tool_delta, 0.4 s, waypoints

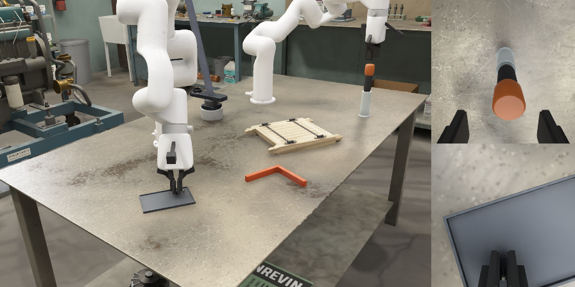R -134 564 1016, 0 91 -41, -100 0 1, 6. L 637 325 1650, 0 100 0, -64 0 -77, 62. Camera 596, -1 39 92, 100 3 0

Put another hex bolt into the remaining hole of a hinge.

R506501488493500516499 L500500500
